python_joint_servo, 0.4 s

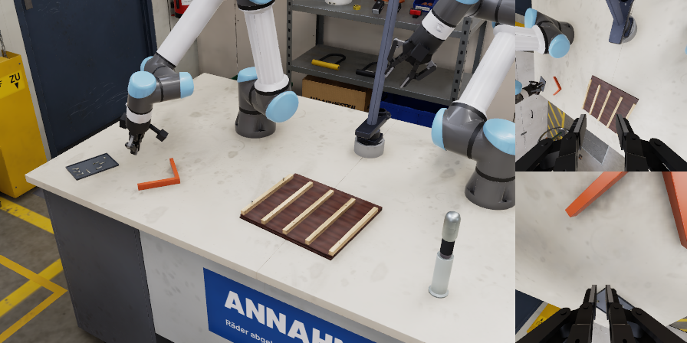R joints -27 11 125 138 113 44, 495 -596 88, -13 -37 -92, 93 27 -24, 12. L joints 11 -49 120 85 63 -150, 209 143 386, 13 -48 -87, -23 84 -50, 42. Camera 1658 631 1026, -71 -46 -54, -54 84 -2
right.servo_j([-0.469, 0.185, 2.174, 2.416, 1.969, 0.772])
right.gripper.move(0.012)
left.servo_j([0.199, -0.855, 2.095, 1.491, 1.107, -2.620])
left.gripper.move(0.042)

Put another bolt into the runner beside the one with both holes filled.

right.servo_j([-0.592, 0.229, 2.125, 2.430, 1.915, 0.954])
left.servo_j([0.200, -0.855, 2.094, 1.492, 1.108, -2.619])
